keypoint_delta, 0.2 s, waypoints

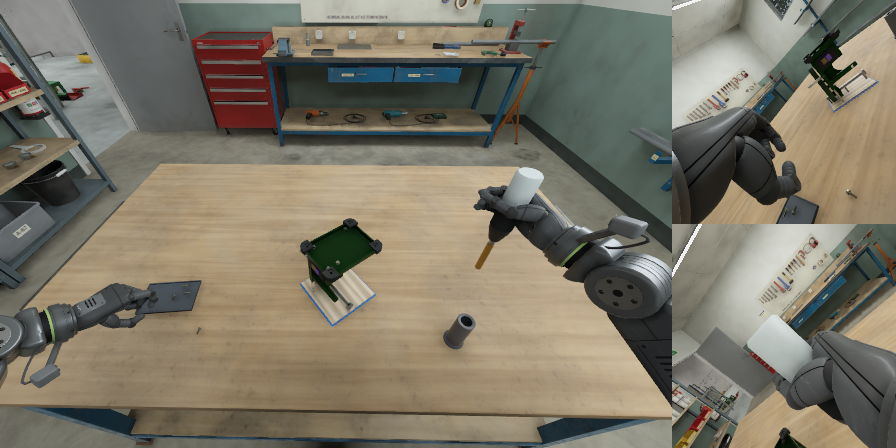R 248 272 347, -92 0 40, 40 -1 92, 0, tips 14 42 99, 17 45 104, 4 37 101, -10 41 102, -24 74 92. L -388 508 270, 27 91 33, -59 42 -69, 6, tips 15 -26 91, 15 -53 92, 5 -36 62, -8 -34 55, -18 -33 50. Base. Camera 670, 0 69 72, 100 0 0

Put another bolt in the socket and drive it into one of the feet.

R500497501502500503502500503t505525483i499477488m500498499r500499499l501500500 L500500499498501498503497504t500500500i500500500m500500500r500500500l500500500 B500500500
